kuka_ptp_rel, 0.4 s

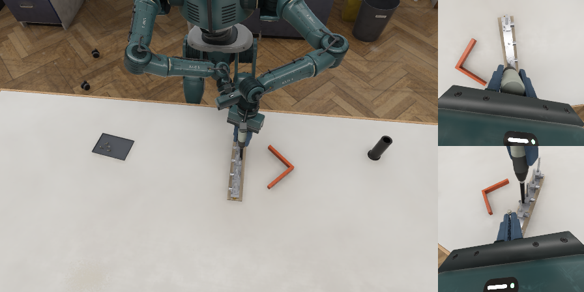R joints 80 2 -115 107 13 -69 -78, 420 137 113, 70 43 -57, 53 -85 -1, 3. L joints 83 40 -88 97 75 -77 39, 530 153 168, 25 -8 -97, -33 -95 0, 32. Torso joints 390. Base. Camera 1078 169 1035, -51 -9 -86, -12 99 -3

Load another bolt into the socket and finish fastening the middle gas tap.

R: PTP_REL {A1 -0.75, A2 -0.23, A3 -0.55, A4 -0.85, A5 -0.82, A6 0.41, A7 0.32}
R: GRIP(0.2)
L: PTP_REL {A1 -0.01, A2 -0.01, A3 0.00, A4 -0.05, A5 0.01, A6 0.01, A7 -0.03}
L: GRIP(0.0)
